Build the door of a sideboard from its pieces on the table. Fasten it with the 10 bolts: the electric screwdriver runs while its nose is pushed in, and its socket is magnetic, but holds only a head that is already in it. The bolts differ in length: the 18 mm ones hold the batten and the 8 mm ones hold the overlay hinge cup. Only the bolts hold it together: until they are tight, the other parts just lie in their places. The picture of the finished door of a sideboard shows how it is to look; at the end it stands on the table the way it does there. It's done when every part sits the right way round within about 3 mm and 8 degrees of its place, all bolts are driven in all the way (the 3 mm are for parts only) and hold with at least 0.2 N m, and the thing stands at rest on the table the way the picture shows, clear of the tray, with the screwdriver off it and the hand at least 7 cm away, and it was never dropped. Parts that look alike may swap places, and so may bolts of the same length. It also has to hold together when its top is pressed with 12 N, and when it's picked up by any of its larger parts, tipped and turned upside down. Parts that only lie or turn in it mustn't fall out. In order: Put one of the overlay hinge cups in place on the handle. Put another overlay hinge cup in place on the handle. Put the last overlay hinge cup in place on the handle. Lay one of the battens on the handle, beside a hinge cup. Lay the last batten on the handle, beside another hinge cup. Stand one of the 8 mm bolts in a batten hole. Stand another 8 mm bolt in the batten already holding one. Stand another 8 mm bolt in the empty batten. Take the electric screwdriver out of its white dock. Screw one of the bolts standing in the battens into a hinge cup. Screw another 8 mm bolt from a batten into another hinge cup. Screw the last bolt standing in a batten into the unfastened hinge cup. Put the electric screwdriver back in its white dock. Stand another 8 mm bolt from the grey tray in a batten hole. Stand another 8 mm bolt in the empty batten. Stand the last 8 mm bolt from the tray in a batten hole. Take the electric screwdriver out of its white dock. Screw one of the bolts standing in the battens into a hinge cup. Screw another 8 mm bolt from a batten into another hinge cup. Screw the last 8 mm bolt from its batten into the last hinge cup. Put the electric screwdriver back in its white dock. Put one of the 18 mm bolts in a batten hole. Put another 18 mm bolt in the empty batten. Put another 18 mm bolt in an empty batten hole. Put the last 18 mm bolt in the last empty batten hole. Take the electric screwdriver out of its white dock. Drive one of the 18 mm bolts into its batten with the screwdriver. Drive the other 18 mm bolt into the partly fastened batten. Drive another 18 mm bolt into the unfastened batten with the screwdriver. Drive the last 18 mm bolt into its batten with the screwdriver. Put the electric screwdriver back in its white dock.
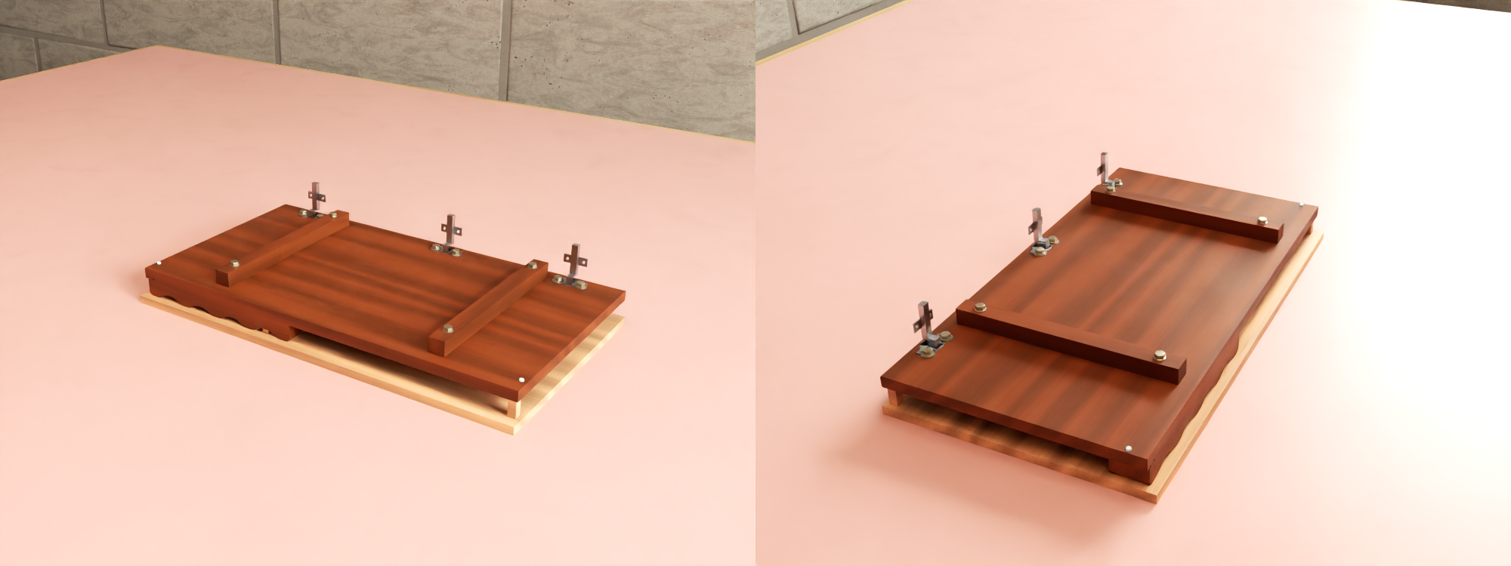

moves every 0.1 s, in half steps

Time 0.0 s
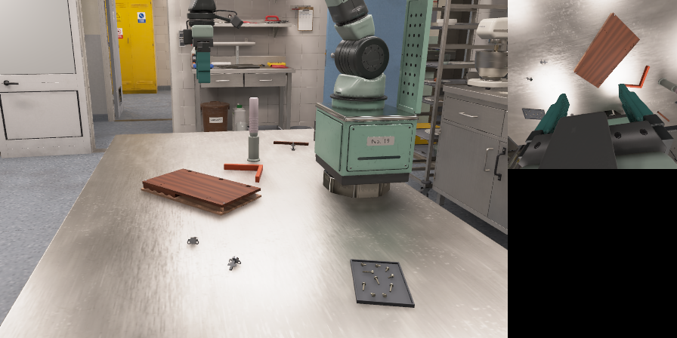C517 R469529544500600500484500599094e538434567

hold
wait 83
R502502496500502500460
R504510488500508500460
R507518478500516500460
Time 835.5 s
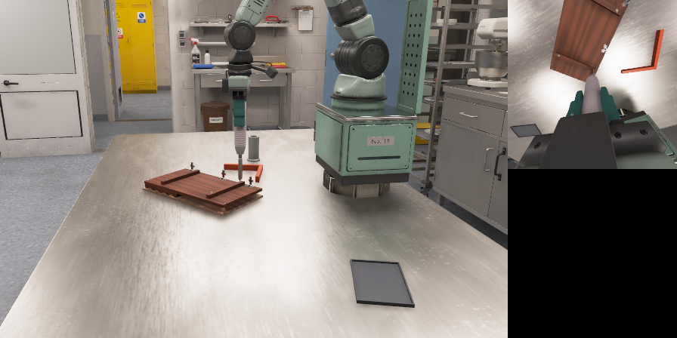C517 R492560556501600500508500600032e537435568

R500500500500466500500
R500500502500428500500
R500500502500408500500
R500500500500402500500
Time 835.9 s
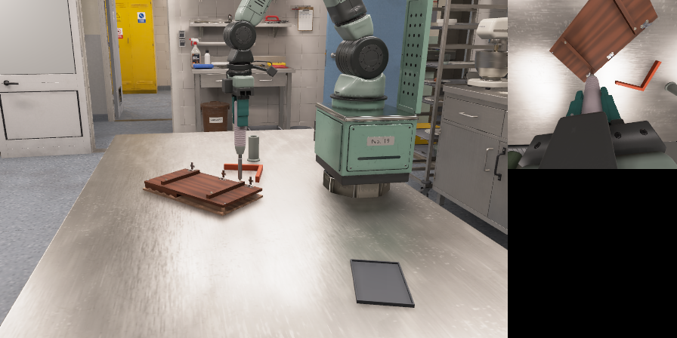C517 R492560557500600501459500591032e536435571

R500500500500402500500
R500500500500402500500
R500498500500420500500
R500500500500486500500
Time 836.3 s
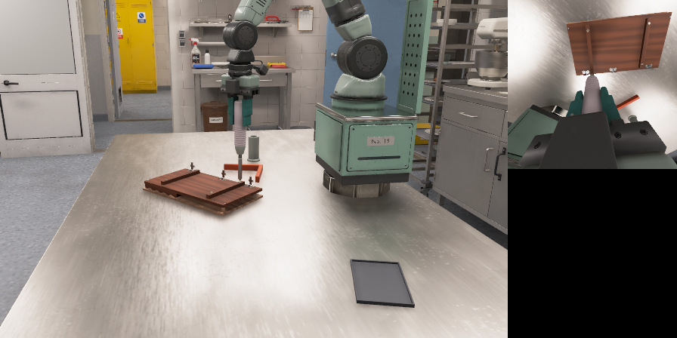C517 R492560557500600501415500552032e535435575

R500500500500554500500
R500498500500592500500
R500498500500600500500
R500498500500600500500
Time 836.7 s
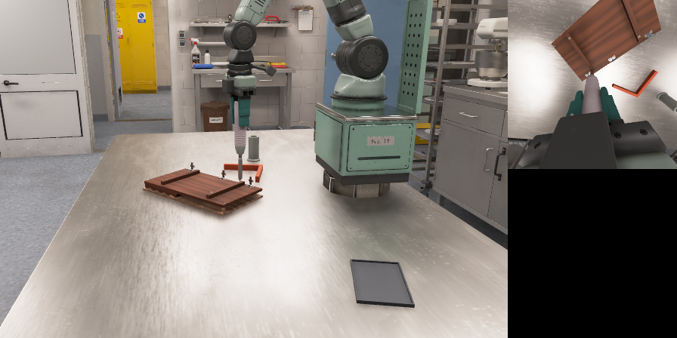C517 R492560557501600500462500592032e536435572

R500500500500598500500
R500500500500582500500
R500500500500548500500
hold
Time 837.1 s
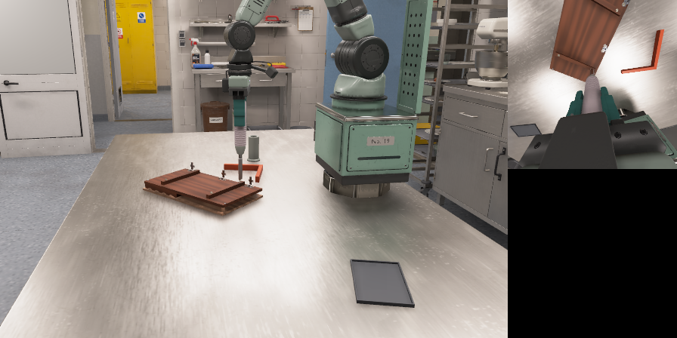C517 R492560557501600500508500600032e537435568

hold
hold
hold
R500498500
R500492500
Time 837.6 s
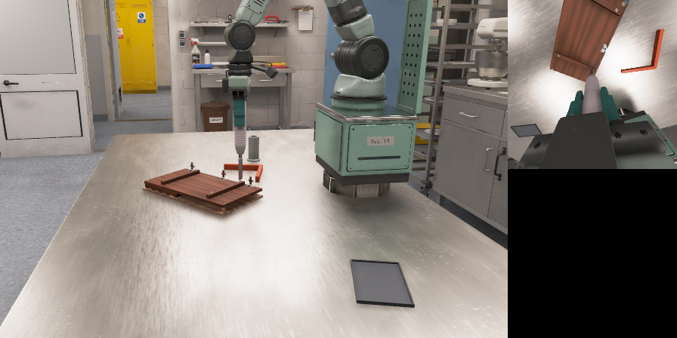C517 R492560557501600500508500600032e537435568

R498484500
R490484500
R484490499
R488496502
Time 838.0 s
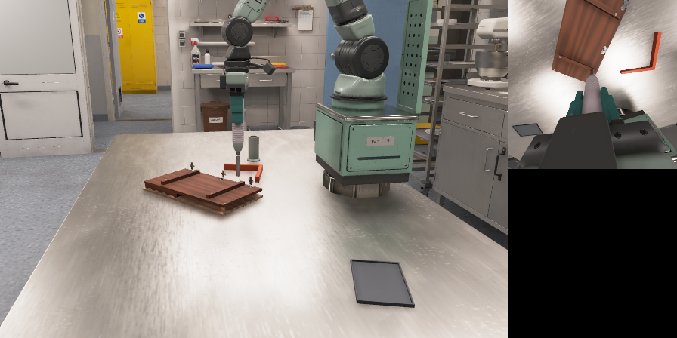C517 R490558557501600500508500600032e538434568

hold
R498498500
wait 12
R502500500
R506502498
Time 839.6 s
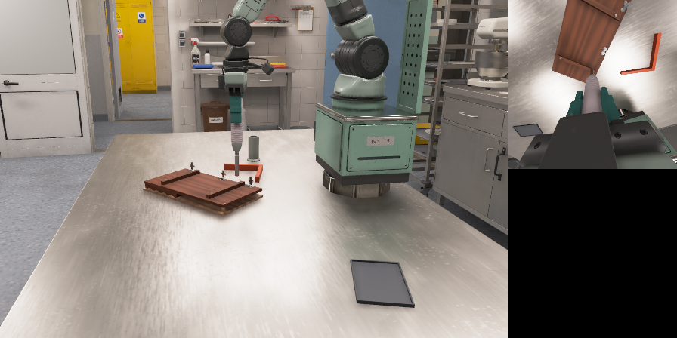C517 R490558557501600500508500600032e538434569

R508504498
R508504498
R508504498
R506504498
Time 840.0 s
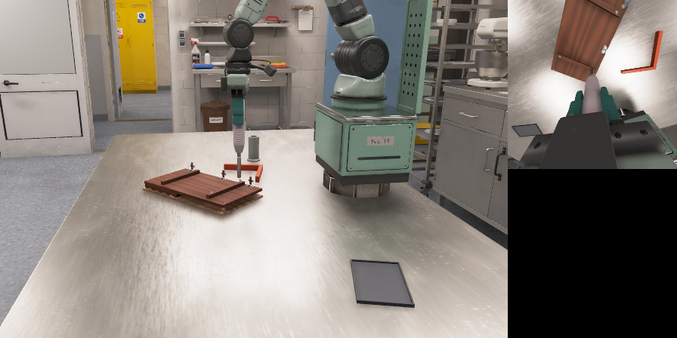C517 R492559556501600500508500600032e538434568

hold
R500502500
hold
R500500500
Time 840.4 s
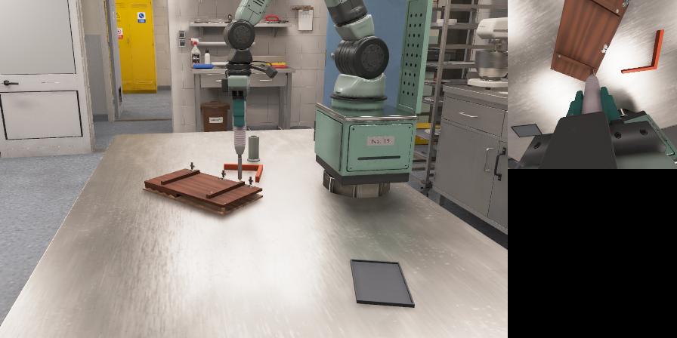C517 R492560556501600500508500600032e537435568

R500500500
hold
R500500500
R500498500
